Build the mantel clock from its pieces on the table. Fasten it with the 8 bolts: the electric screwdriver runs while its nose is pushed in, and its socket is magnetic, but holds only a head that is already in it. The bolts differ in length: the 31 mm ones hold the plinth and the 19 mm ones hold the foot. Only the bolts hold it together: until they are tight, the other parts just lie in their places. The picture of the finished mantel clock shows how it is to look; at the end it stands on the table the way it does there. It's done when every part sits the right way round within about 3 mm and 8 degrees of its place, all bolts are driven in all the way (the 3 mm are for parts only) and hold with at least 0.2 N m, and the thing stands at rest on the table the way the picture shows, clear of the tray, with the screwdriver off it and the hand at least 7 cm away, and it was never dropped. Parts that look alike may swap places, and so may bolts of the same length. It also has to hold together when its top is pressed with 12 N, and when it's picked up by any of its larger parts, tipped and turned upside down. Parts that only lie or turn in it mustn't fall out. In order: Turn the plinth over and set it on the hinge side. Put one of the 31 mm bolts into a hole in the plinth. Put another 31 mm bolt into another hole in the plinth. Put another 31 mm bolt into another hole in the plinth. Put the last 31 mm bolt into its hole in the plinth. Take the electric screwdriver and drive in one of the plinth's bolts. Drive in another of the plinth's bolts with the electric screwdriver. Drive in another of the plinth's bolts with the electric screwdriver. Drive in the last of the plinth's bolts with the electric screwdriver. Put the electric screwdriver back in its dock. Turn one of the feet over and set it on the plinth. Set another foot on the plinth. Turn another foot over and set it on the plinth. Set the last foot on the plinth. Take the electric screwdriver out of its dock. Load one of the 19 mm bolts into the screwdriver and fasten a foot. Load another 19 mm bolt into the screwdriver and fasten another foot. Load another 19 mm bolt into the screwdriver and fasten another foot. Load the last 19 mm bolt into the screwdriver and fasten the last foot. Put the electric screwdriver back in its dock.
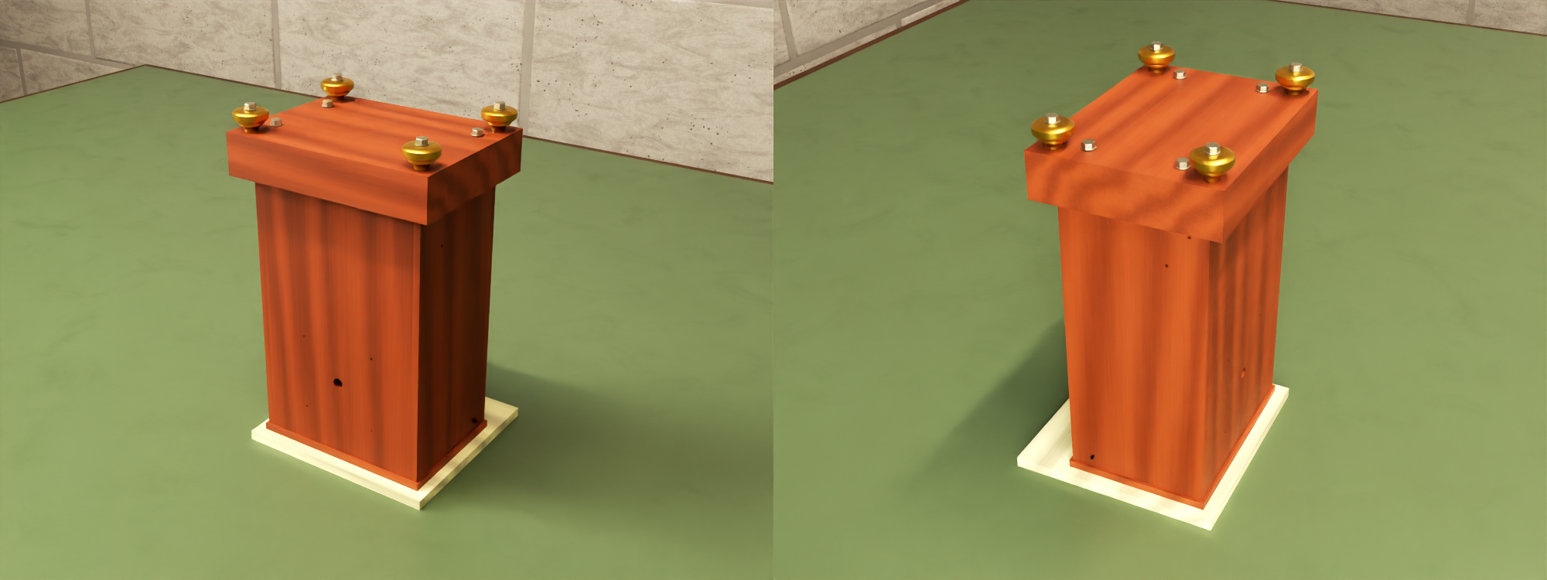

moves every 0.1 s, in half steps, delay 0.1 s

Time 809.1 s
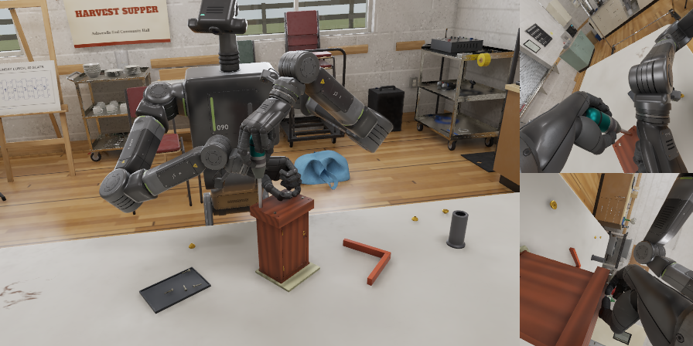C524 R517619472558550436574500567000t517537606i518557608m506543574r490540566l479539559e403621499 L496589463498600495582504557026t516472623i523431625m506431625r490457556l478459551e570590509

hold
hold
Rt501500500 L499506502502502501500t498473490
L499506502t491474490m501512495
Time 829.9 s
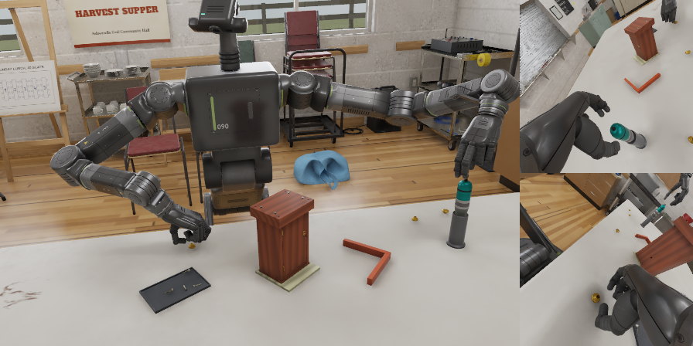C524 R445663495499600501599501513016t518525606i517569608m506543574r490540566l479539559e357613529 L628612487496600498567504574058t515491625i523415626m506421624r490460566l479461559e610591563

Lt500519498i494486499m500530460
Li495488497m501515467
Lm501504481
Lm501501491
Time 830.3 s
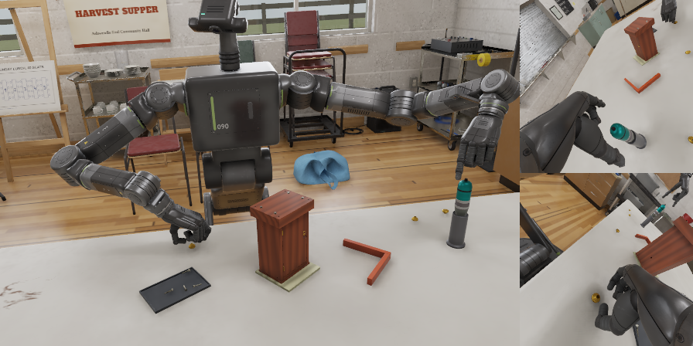C524 R445663495499600501599501513016t518525606i517569608m506543574r490540566l479539559e357613529 L628612487496600498567504574069t515511623i516397625m506456581r490460566l479461559e610591563

hold
Lm500500498
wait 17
R498494499
R499486497
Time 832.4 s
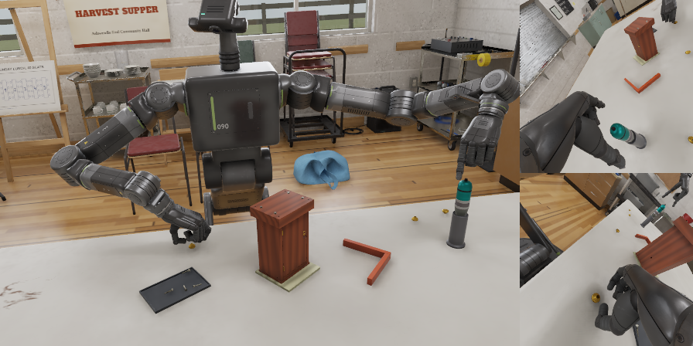C524 R445663495499600501599501513016t518525606i517569608m506543574r490540566l479539559e357613529 L628612487496600498567504574069t515512623i516398625m506457574r490460566l479461559e610591563

R500472491
R501466489
R500488496
R498516504
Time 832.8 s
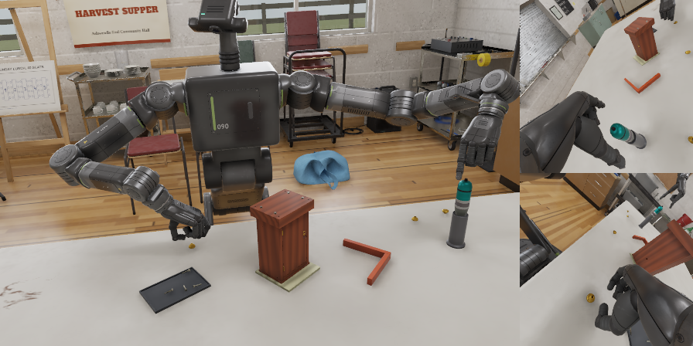C524 R445658493499600501599501513016t518525606i517569608m506543574r490540566l479539559e357612528 L628612487496600498567504574069t515512623i516398625m506457574r490460566l479461559e610591563

R496524507
R497514505
R498504504498500499500
hold
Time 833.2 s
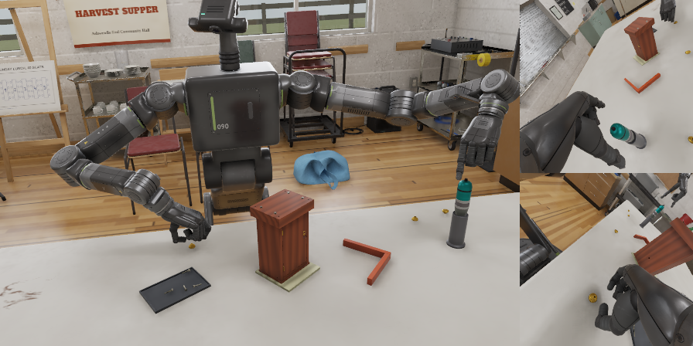C524 R445662494499600501599501513016t518525606i517569608m506543574r490540566l479539559e357613529 L628612487496600498567504574069t515512623i516398625m506457574r490460566l479461559e610591563

hold
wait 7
R497502501
R496506503
R495512509
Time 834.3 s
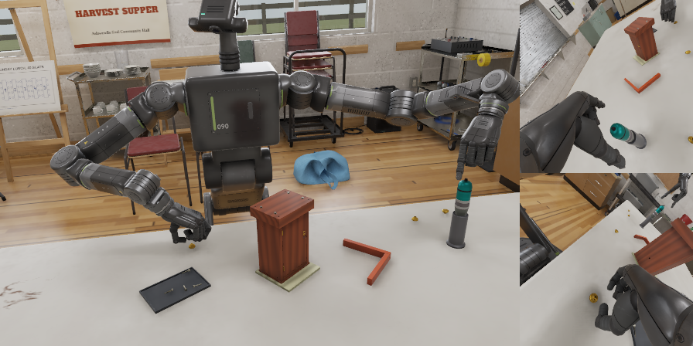C524 R445662494499600500599501513016t518525606i517569608m506543574r490540566l479539559e357613529 L628612487496600498567504574069t515512623i516398625m506457574r490460566l479461559e610591563

R493518514
R493522514
R496524512
R498518508
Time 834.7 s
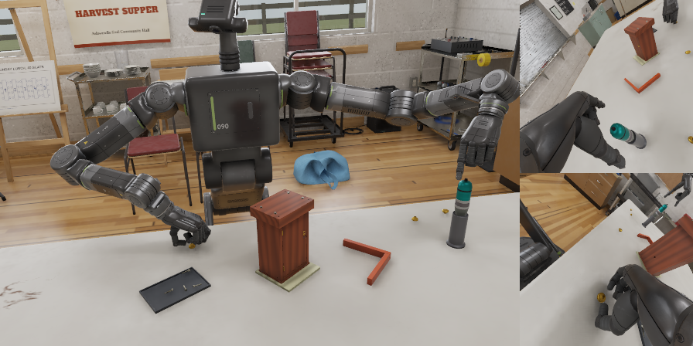C524 R444667497499600500599501513016t518525606i517569608m506543574r490540566l479539559e356613532 L628612487496600498567504574069t515512623i516398625m506457574r490460566l479461559e610591563

R498512504
hold
R500502500
hold
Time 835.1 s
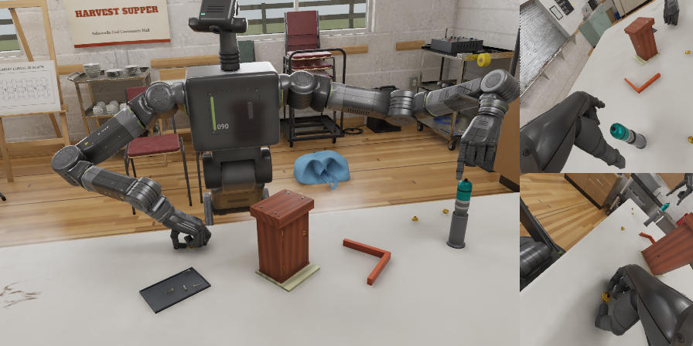C524 R444669497499600500599501513016t518525606i517569608m506543574r490540566l479539559e356614532 L628612487496600498567504574069t515512623i516398625m506457574r490460566l479461559e610591563

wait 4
R497500501
hold
R497502501
hold
Ri500500501
hold
Rt500503500i500498501
Rt500502500i500499500
Rt500504499i501496499m500500498r500500498l500500499
Rt500506498i501494498m501500497r500500497l501500497
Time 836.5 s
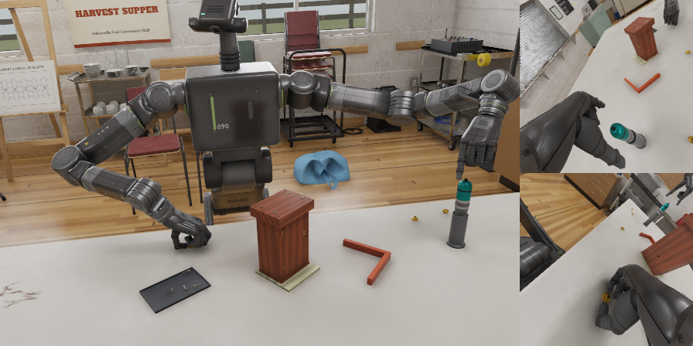C524 R444669497500600500599500513013t518527606i517568607m506543574r490540566l479539559e356614532 L628612487496600498567504574069t515512623i516398625m506457574r490460566l479461559e610591563

R498502499m501500497
Rt500504499i500496499m500500497r500500497
Rm500500497r500500497l500500498
Rt500499501i500501501m500500497l500500498
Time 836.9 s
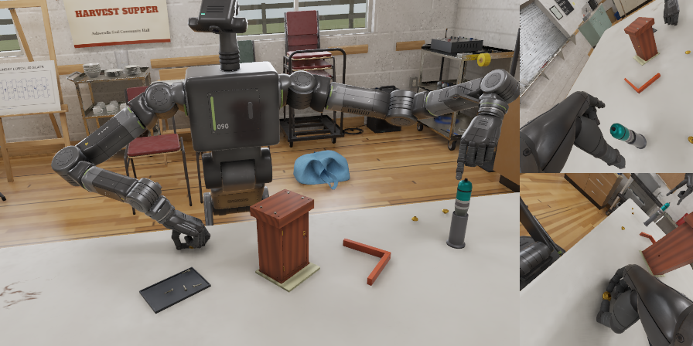C524 R444669497499600500599501513006t518532605i518563606m507543571r490540563l479539556e356614532 L628612487496600498567504574069t515512623i516398625m506457574r490460566l479461559e610591563

R498502499t500498501i500502501m500500497r500501498l500501498
Rm500500499l500501500
Rt500501500i500500501m500500502r499501501l500500501
Rt500503500i500497501m500500502l500500501
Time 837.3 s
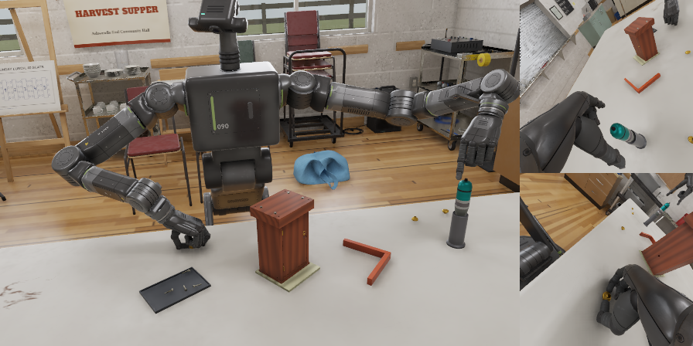C524 R444669497500600500599500513007t518531605i518563606m506543567r491541560l479540554e356614532 L628612487496600498567504574069t515512623i516398625m506457574r490460566l479461559e610591563

Rm500501500r499500500
R497502501i500498500m500501498r500500499l500500499
Rt500503499i500497499
R497502501
hold
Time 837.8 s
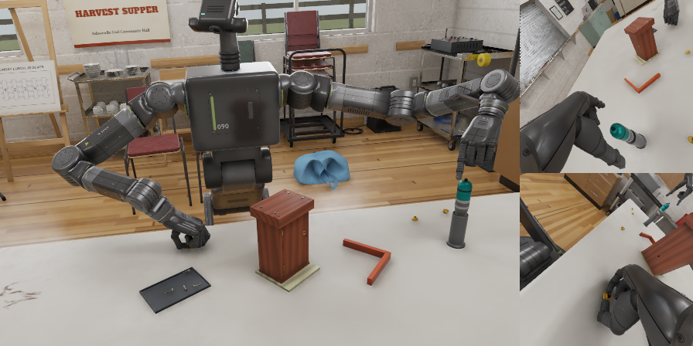C524 R445669497500600500599500513006t518533606i518562607m506544567r490541560l478540555e356614532 L628612487496600498567504574069t515512623i516398625m506457574r490460566l479461559e610591563

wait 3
Rr500501499
hold
hold
Re507526513
hold
Rt500504499l500501500
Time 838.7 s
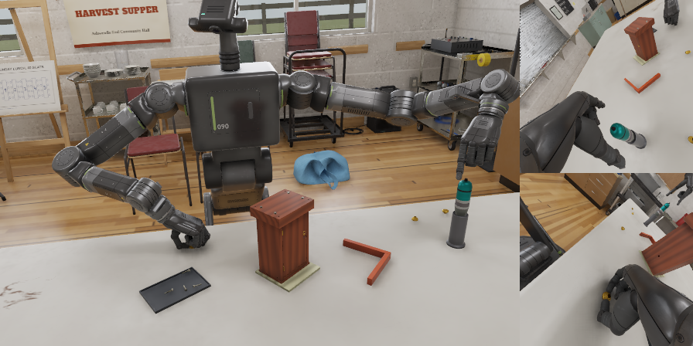C524 R445669497500600500599500513006t517532606i518562607m506544567r490542560l478540554e357616533 L628612487496600498567504574069t515512623i516398625m506457574r490460566l479461559e610591563

hold
Ri501496499m500500499r500500499l500501499
Rm500500498r500500498
Rt501505499l501500498
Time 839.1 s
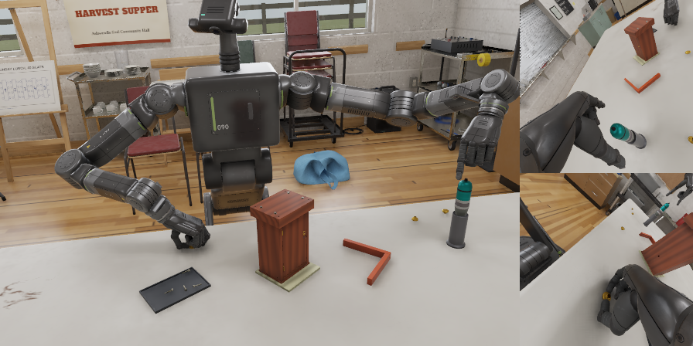C524 R444669497500600500599500513005t517533606i518562607m506544567r490542559l478541554e357617534 L628612487496600498568504574069t515512623i516398625m506457574r490460566l479461559e610591563

Rt501505498i501495498m500500498
Rt501506498m500501498r500501498l500501499
Rl500501499
R497502501m500500498
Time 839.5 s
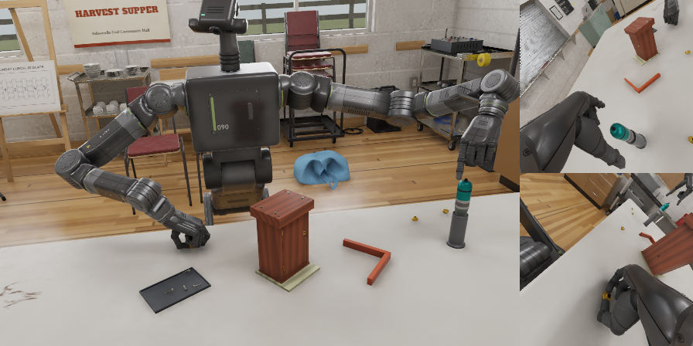C524 R444669497500600500599500513006t518533606i518562607m506545564r490543557l478542552e357617534 L628612487496600498567504574069t515512623i516398625m506457574r490460566l479461559e610591563

R497500501m500500499l500500499
R497498501
R498490499
R498484499i500494498
R498484499
